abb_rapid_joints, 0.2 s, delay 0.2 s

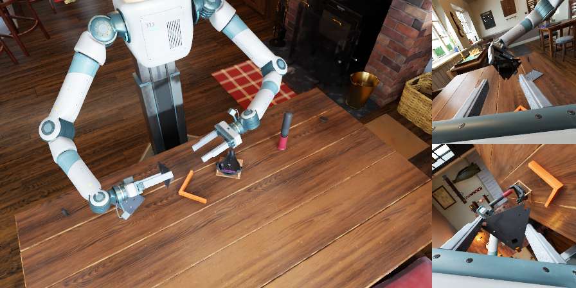R joints 37 48 -51 70 -36 79 28, 574 -242 202, -7 98 -16, -66 -17 -74, 101. L joints 44 33 -68 97 122 -30 -83, 564 -77 233, 7 -98 -20, -99 -3 -17, 72. Torso joints 825. Base. Camera 1318 -409 1220, -58 31 -75, 49 87 -2
T_ROB_R: MoveAbsJ [37.1,48.2,-50.7,70.0,-36.3,78.7,28.1], vmax, fine, tool0;
T_ROB_R: g_MoveTo 100.9;
T_ROB_L: MoveAbsJ [44.0,32.7,-68.4,97.0,122.3,-30.1,-83.4], vmax, fine, tool0;
T_ROB_L: g_MoveTo 72.3;
Set_torso [824.6];
Set_base [0.0,0.0,0.0];

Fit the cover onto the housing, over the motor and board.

T_ROB_R: MoveAbsJ [32.8,39.7,-47.8,70.0,-25.6,78.0,30.4], vmax, fine, tool0;
T_ROB_R: g_MoveTo 91.0;
T_ROB_L: MoveAbsJ [42.7,29.3,-66.8,94.9,121.8,-30.0,-86.4], vmax, fine, tool0;
Set_base [0.0,-0.1,0.0];
